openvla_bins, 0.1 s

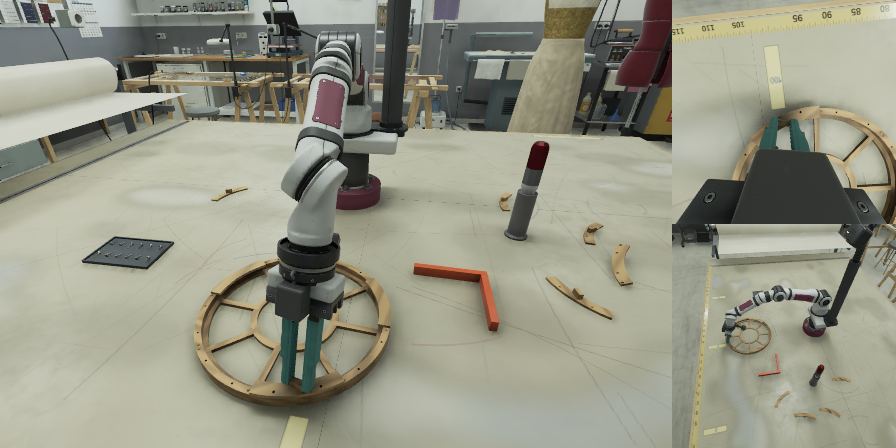R -46 187 429, -10 96 25, -92 -19 35, 17. Camera 418, -1 -87 -49

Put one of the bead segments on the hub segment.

128 128 128 126 129 129 1
